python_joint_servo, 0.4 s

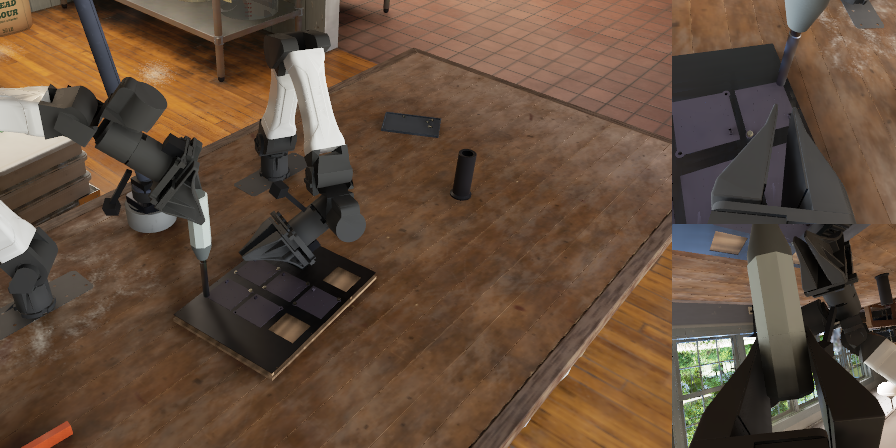R joints 44 -30 122 35 89 -1, 276 -87 201, 56 56 -61, -71 70 0, 34. L joints 27 21 117 30 31 103, 303 -11 87, -30 -81 -50, -94 34 1, 12. Camera 1034 -653 883, -51 62 -60, 75 66 4
right.servo_j([0.775, -0.518, 2.129, 0.616, 1.558, -0.015])
right.gripper.move(0.034)
left.servo_j([0.466, 0.375, 2.045, 0.530, 0.534, 1.802])
left.gripper.move(0.012)

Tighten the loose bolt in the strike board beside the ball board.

right.gripper.move(0.024)
